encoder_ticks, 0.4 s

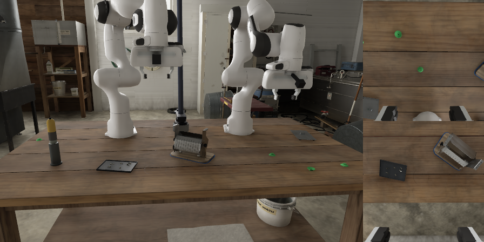R joints 19 -13 7 125 2 68 25, 494 -141 385, -1 0 -100, 0 100 0, 80. L joints -2 -14 -2 140 0 54 -3, 509 389 299, 0 -1 -100, 1 -100 1, 61. Camera 1491 -138 473, -96 9 -27, 9 100 1
2261,1903,2132,3466,2068,2822,2336,80,2027,1883,2024,3639,2045,2668,2011,61

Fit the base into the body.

2261,1903,2132,3466,2068,2822,2336,80,1967,1825,1967,3760,2011,2608,1978,54
